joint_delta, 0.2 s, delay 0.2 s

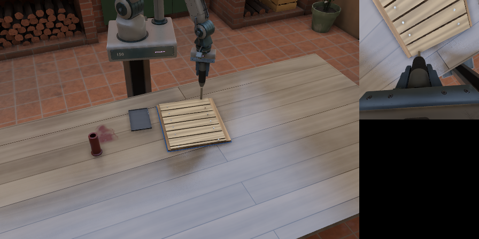R joints -50 34 -3 119 4 27 61, 360 318 173, 0 0 -100, -30 -95 0, 34. Torso joints 604. Base. Camera 1711 56 1097, -74 8 -66, 12 99 0

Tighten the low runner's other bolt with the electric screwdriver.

R502496501501502505499491 B500500500
